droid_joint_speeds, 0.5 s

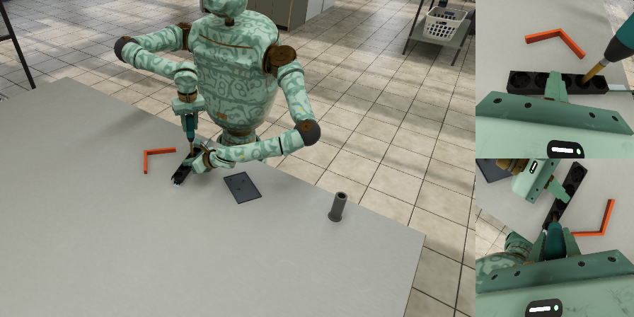R joints 107 8 -94 103 127 -103 71, 410 32 177, 0 0 -100, 82 -57 0, 32. L joints 69 46 -89 100 131 -33 118, 469 49 50, 6 -87 -49, -100 -6 0, 0. Torso joints 257. Base. Camera 1184 724 866, -66 -41 -63, -54 84 3

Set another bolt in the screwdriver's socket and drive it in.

[0.08, 0.01, 0.03, 0.00, 0.10, -0.03, 0.01, 0.80, 0.00, 0.00, 0.00, 0.00, 0.00, 0.00, 0.00, 1.00, 0.000, 0.000, 0.000, 0.000]
